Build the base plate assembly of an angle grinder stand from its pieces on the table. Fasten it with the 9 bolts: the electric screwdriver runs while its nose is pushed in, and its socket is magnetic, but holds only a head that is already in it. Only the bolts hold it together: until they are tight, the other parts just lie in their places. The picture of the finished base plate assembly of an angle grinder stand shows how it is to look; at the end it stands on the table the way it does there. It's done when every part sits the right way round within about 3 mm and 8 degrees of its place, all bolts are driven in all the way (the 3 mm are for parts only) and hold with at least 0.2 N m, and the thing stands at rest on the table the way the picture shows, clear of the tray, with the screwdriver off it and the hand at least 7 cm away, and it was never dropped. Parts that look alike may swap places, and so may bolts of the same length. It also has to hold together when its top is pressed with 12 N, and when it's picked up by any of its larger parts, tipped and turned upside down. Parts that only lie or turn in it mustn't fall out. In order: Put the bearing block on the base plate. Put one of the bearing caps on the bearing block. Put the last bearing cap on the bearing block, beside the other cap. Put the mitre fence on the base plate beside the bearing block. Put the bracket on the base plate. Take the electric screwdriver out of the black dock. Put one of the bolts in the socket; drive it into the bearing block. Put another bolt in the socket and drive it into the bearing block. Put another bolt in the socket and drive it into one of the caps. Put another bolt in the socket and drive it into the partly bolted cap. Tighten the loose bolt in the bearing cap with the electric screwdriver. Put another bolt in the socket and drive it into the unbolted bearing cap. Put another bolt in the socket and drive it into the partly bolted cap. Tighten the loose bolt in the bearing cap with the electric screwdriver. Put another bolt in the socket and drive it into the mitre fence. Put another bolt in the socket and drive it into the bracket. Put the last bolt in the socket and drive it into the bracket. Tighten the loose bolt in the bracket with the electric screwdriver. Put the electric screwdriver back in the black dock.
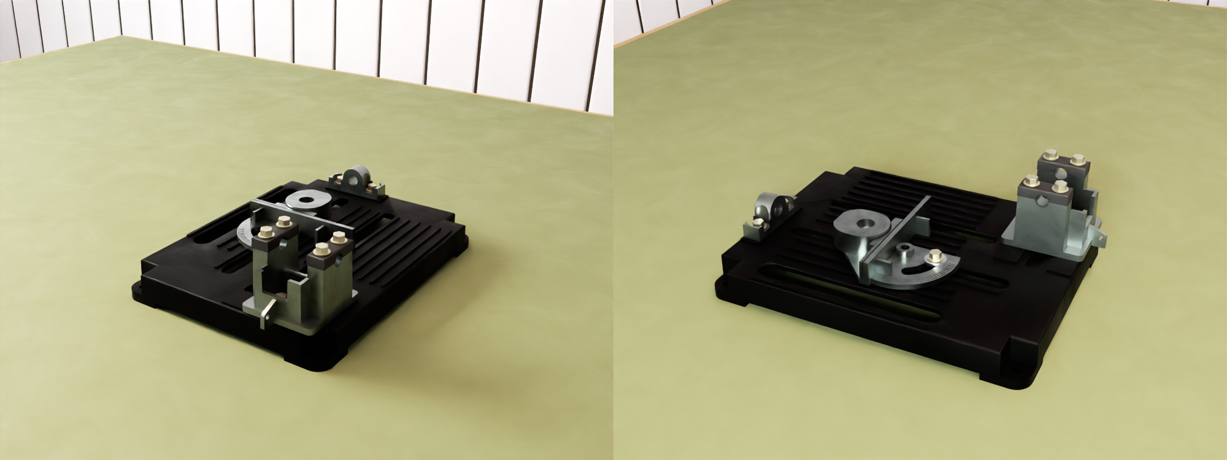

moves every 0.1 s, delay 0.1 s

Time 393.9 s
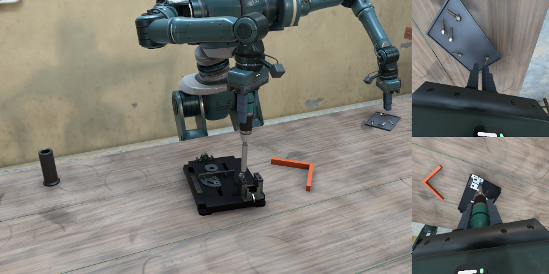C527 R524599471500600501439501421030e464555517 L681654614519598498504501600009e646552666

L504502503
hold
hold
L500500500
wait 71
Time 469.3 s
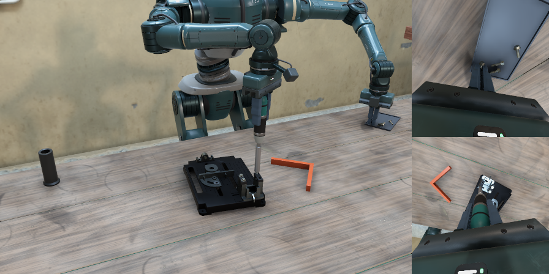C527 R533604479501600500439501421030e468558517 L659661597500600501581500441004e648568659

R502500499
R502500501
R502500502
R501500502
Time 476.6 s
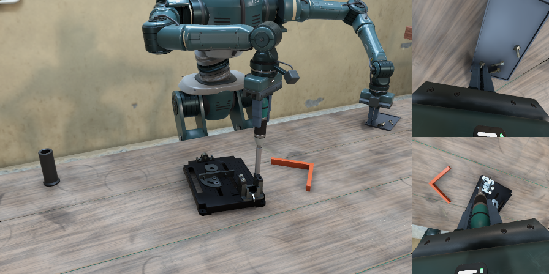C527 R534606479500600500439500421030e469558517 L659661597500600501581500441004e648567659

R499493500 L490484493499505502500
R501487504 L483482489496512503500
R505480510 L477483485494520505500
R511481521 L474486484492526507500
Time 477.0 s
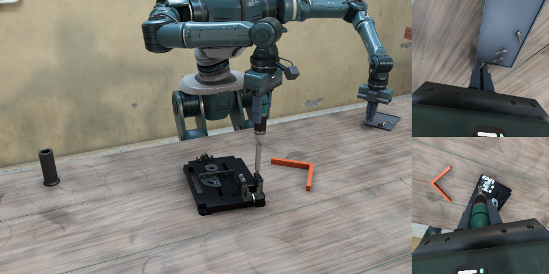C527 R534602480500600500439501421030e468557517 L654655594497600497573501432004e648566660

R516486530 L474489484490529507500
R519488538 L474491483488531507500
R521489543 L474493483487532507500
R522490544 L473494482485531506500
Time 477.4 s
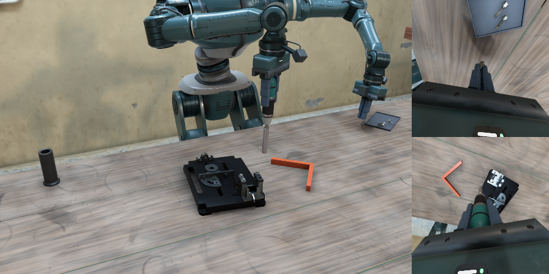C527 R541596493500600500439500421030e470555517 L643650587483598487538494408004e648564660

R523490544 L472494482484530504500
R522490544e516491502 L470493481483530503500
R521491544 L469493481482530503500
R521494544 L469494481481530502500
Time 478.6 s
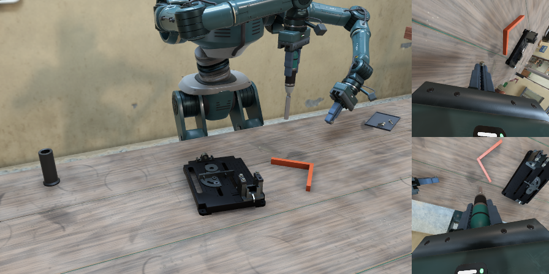C527 R563591535500600500439500421030e490550521 L603644560442568455436428474004e649575651

L468494478472521495500
R500499499 L469495479471519494500
L470496480471517493500
L471496481470516493500
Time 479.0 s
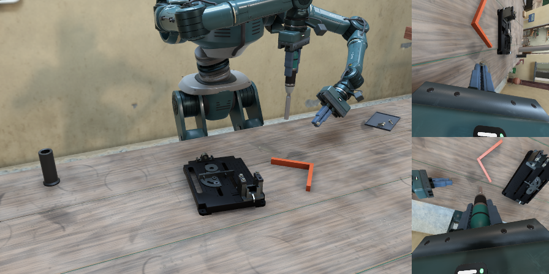C527 R563591535500600500439500421030e491550521 L589641550433553448429433523004e647585646

L472495481470516493500
L472495482469514492500
L473495483468513492500
L474495484468511492500
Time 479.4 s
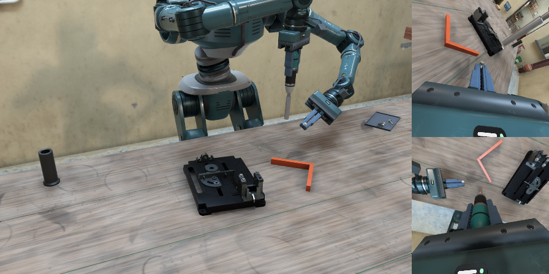C527 R563591535500600500439500421030e491550521 L577639542426535443433460562004e641599642

L475496484469509492500
L476496485474507493500
L478496486479505494500
L484497489485503495500
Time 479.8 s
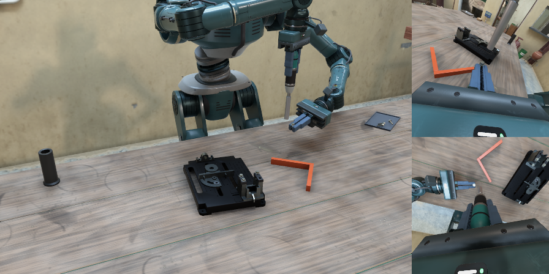C527 R563591535500600500439500421030e491550521 L567637536422520440438494579004e632612639

L489498493491502497500
L494499497
hold
hold
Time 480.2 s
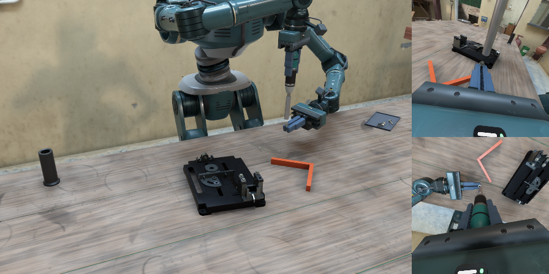C527 R563591535500600500439500421030e490550521 L564636534422517440440502580004e629614638

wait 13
R501502501
R501505501
R501507501
R502508500
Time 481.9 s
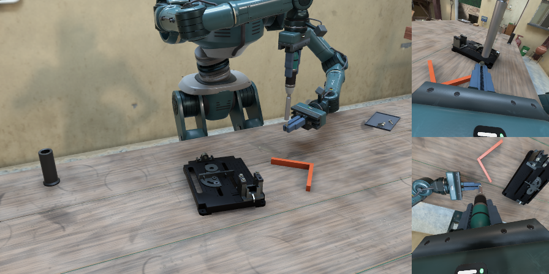C527 R563592535500600500439500421030e491551521 L564636534422518440440502580004e629614638

R501508500 L500499500
R500508500
R500507500
R500507500
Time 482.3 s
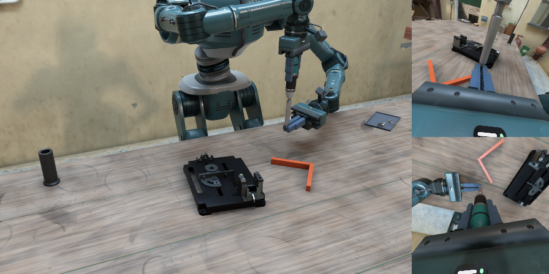C527 R564596535500600500439501421030e491553521 L564636534422518440440502580004e630614638

R500506500 L500497499
R500505500
hold
L500498500499500501500
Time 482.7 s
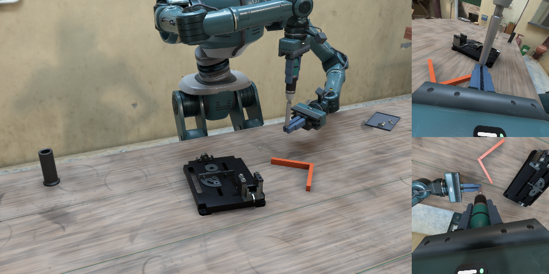C527 R564597535500600500439500421030e491553521 L564636534422518441440502580004e630614638

L500498500
R499501500
R499499500
R500498501
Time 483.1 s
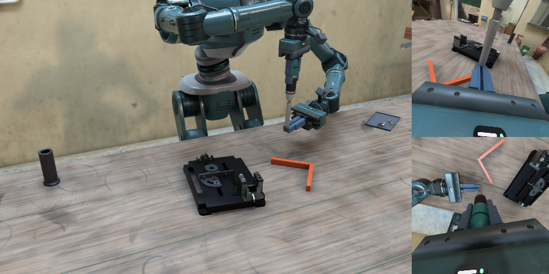C527 R564597535500600500439500421030e491553521 L564636534422518440440502580003e629614638

R500499501
hold
hold
hold
hold
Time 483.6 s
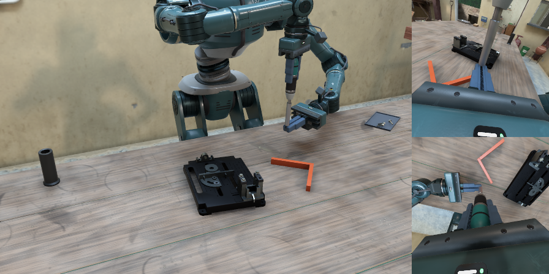C527 R564597535500600500439500421030e491553521 L564636534422517440440502580003e629614638

hold
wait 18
L500500500500500500514
L500500500500500500507
hold
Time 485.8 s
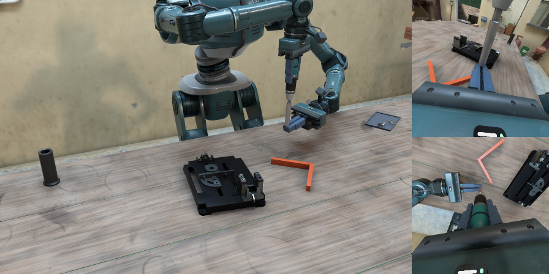C527 R564597535500600500439500421030e491553521 L564636534422517440440502580008e629614638

hold
hold
R500497500 L503500502
R500494499 L507499505
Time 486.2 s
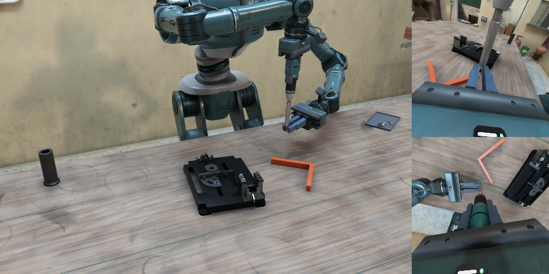C527 R564597535500600500439500421030e491553521 L564636534422517440440502580010e629614638

R497490493 L515499511502499501500
R494488486 L523499516506498502500
R488489475 L530501518512497504500
R484492466 L532502518518495507500
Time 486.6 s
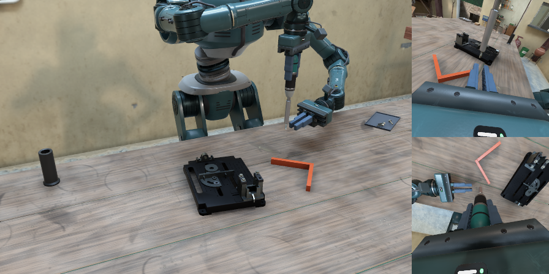C527 R562593531500600500439500421030e489552520 L572636539422519440438496579010e632611643

R479495457 L531504516524492509500
R477497453 L528504515528490510500
R476499450 L527503514530488511500
R477501450 L529503513530487511500
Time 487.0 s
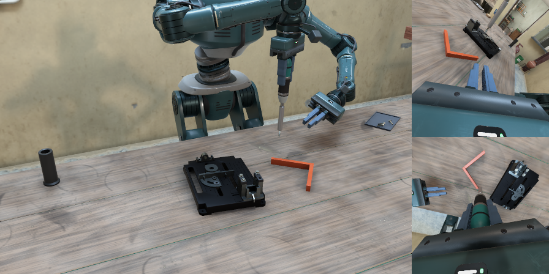C527 R552591510500600501439501421030e478551518 L586638547428533440431457559010e642596650

R478502450 L529503514529486511500
R478503451 L530504515528485511500
R479505452 L530505516527484511500
R480507454 L531505515527483511500
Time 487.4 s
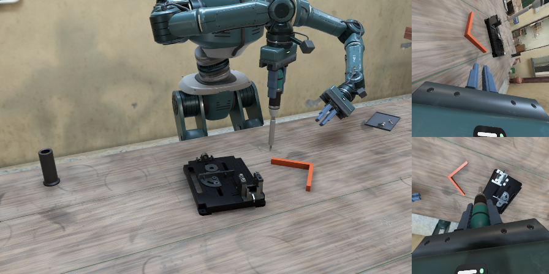C527 R542593489500600501439501421030e473552517 L599640553434547441432429519010e646583653

R481510459 L532505516527482511500
R484512465499500499500 L533505517526481510500
R489510476 L533505518525480510500
R493507487 L534505518525479510500
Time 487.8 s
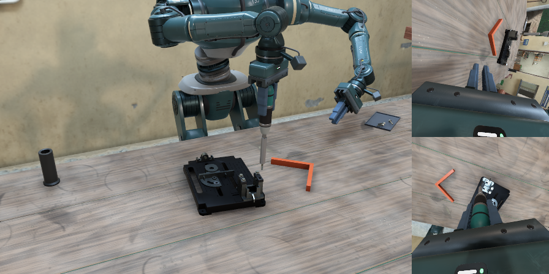C527 R535598475501600501439501421030e473554517 L613642561442560444445421472010e648573657

R497503495 L535504519524478510500
L535503518523477509500
L534504518523476508500
L534505517522475508500
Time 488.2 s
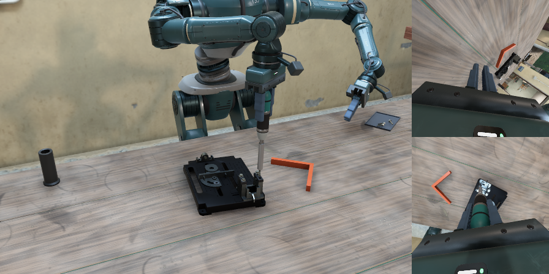C527 R534599473501600500439501421030e473555517 L626643568450570448468430437010e648568660

L534505517521474508500
L534505517520473507500
L533506516519473507500
L532506516518472507500
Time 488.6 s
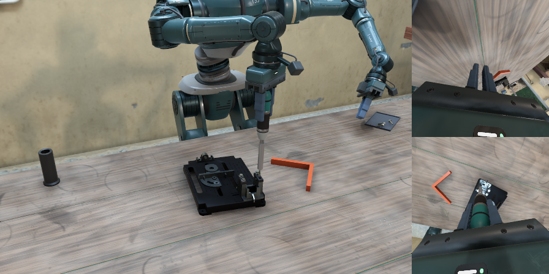C527 R534599473501600500439501421030e473555517 L641646576462581455509455411010e647562663

L531506516517471506500
L531505516516471505500
L531505515515470505500
L530506515515469505500
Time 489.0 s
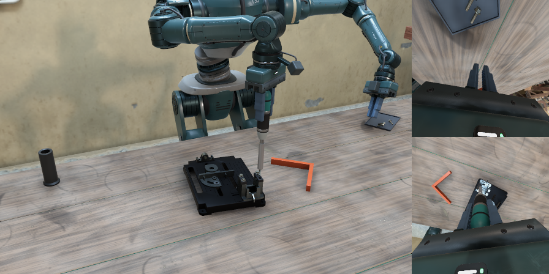C527 R534599473501600500439501421030e473555517 L654648583473588461550478416010e647560664

L528507514514469504500
L527507513513469503500
L525506513511468502500
L525506513510467502500
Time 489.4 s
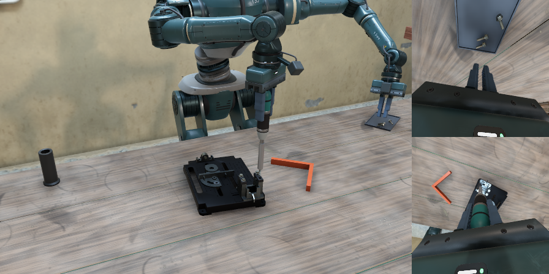C527 R535599473501600500439501421030e473555517 L665650588485594469583495445010e647560663

L524506513509467501500
L522506512509468501500
L520506511507471500500
L518507510505475500500
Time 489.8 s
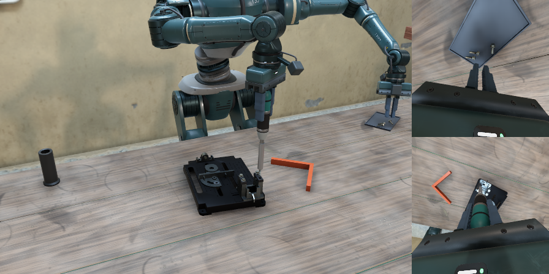C527 R534599473501600500439501421030e473555517 L673652592496597475598500482010e647561663

L514506508504483500500
L510504506502490500500
L505502503501495499500
hold
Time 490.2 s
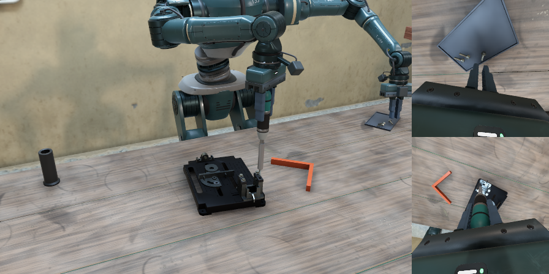C527 R535599473501600500439501421030e473555517 L678654595501598480600500505010e647562662

L500500500500500500500
hold
hold
hold
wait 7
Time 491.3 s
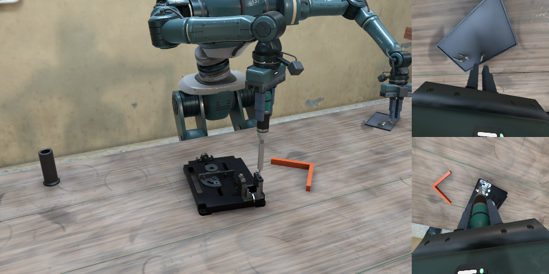C527 R534599473501600500439501421030e473555517 L678654595501598480600500505010e647562662

hold
hold
hold
hold
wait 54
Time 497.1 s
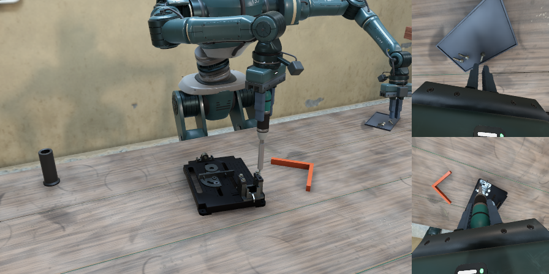C527 R534599473501600500439501421030e473555517 L678654595501598480600500505010e647562662

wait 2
R500500500 L500501501
R501501500 L499504502
R501503501 L499507504
R501504501 L499509505
R500504501 L499510504
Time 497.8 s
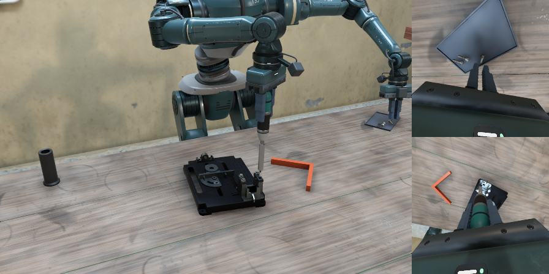C527 R535600473501600500439501421030e473555517 L678656596501598480600500505010e647563662

R500503501 L499510502
R500503501 L500509501
R500502500 L500506501
L500503501
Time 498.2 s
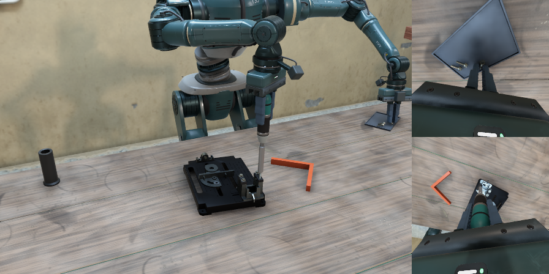C527 R535602474501600500439501421030e473556517 L678660597501598480600500505010e648564662

hold
hold
L500501500500500500490
hold
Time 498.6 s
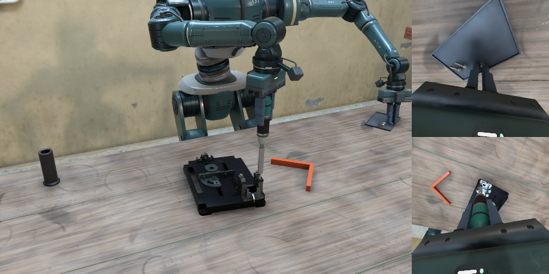C527 R535602474501600500439501421030e473556517 L678661597501598480600500505010e648565662

hold
L499501500
hold
hold
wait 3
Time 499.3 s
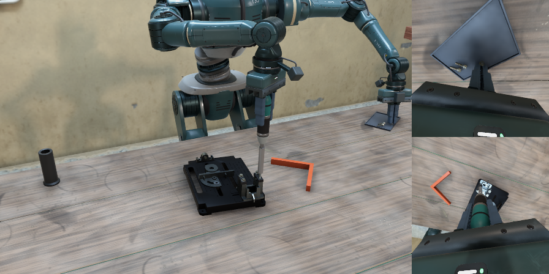C527 R535602474501600500439501421030e473556517 L678661597502598480600499505004e648564662

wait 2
R500501501
R500503501
R500504500
R500503500
R501502500
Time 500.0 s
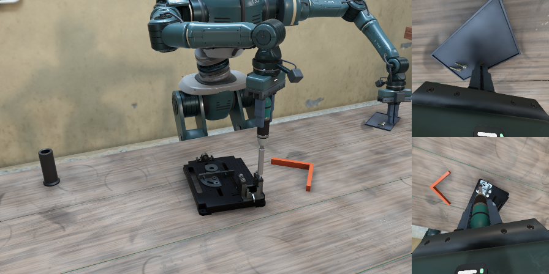C527 R535604474501600500439501421030e472557517 L678661597502598480600499505004e648564662

R501502500
hold
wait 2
R501499501
R500499502
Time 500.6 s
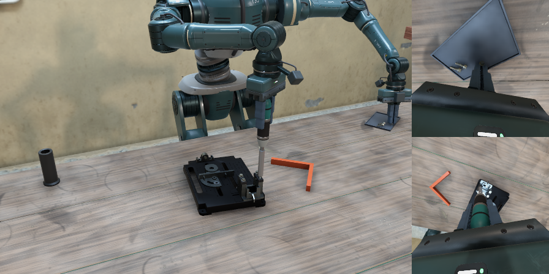C527 R535604474501600500439501421030e473557517 L678661597502598480600499505004e648564662

hold
R498499500
R499499499
R499500498
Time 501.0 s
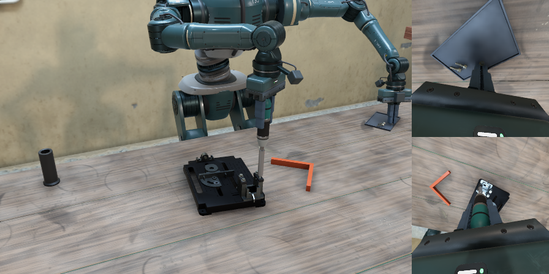C527 R535604474501600500439501421030e472557517 L678661597502598480600500505004e648564662

R501500498
hold
R503500500
hold
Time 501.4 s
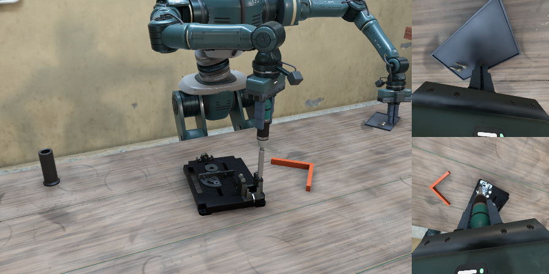C527 R535605474501600500439501421030e473558517 L678661597502598480600500505004e648564662

R503499501
R501499502
R500499503
hold
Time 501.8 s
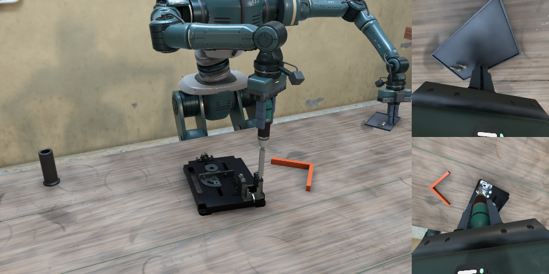C527 R535605474500600500439500421030e473557517 L678661597502598480600500505004e648564662

R500500500
R500501499
R500502499
R500503500
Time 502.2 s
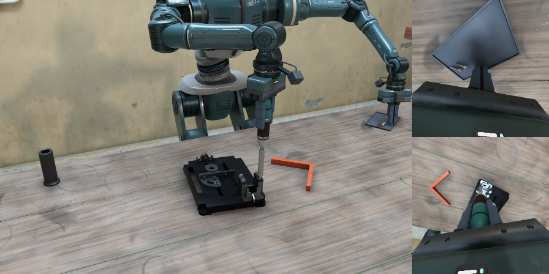C527 R535605474501600500439500421030e473557517 L678661597502598480600500505004e648565662

R500504500
R500505500
hold
hold
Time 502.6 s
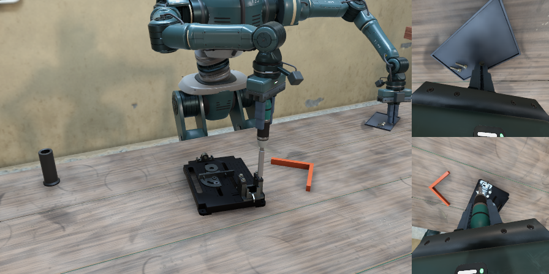C527 R535605474501600500439500421030e473558517 L678661597502598479600500505004e648565662

R500504500
hold
R500505500
hold
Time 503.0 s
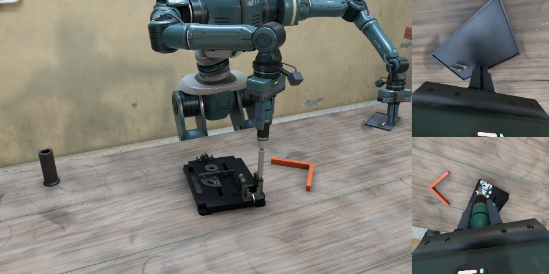C527 R535605474501600500439500421030e473558517 L678661597502598479600500505004e648565662

hold
hold
hold
R500505500
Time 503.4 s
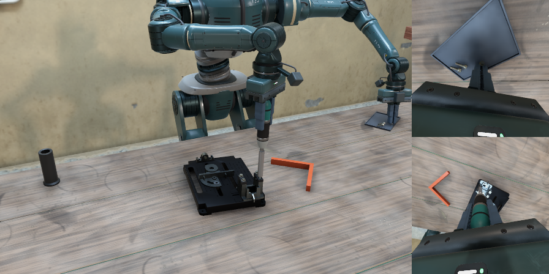C527 R535605474501600500439500421030e472558517 L678661597502598479600500505004e648565662

hold
hold
hold
R501505500
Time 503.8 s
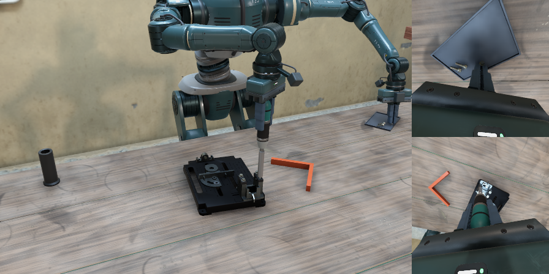C527 R535606474501600500439500421030e472558517 L678661597502598479600500505004e648565662

hold
hold
R500505500
hold
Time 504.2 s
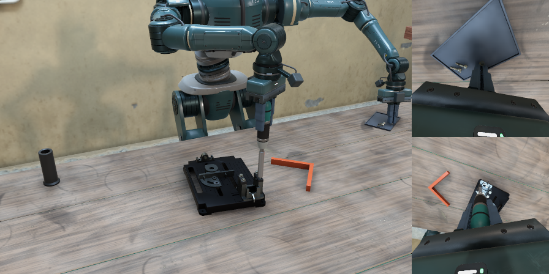C527 R535606474500600500439500421030e473558517 L678661597502598479600500505004e648565662

R500505500
R500505500
R500506500
hold
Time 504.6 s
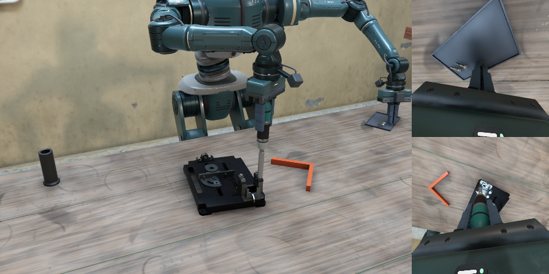C527 R535606474501600500439500421030e473558517 L678661597502598479600500505004e648565662

hold
R500506500
hold
hold
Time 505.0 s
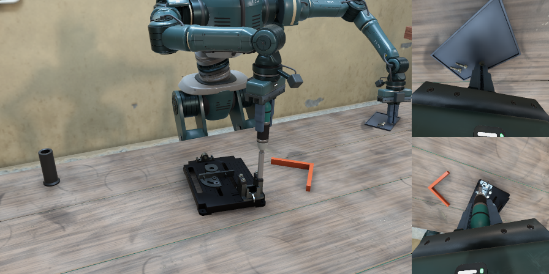C527 R535607474501600500439500421030e473559517 L678660597502598479600500505004e648565662

hold
hold
hold
hold
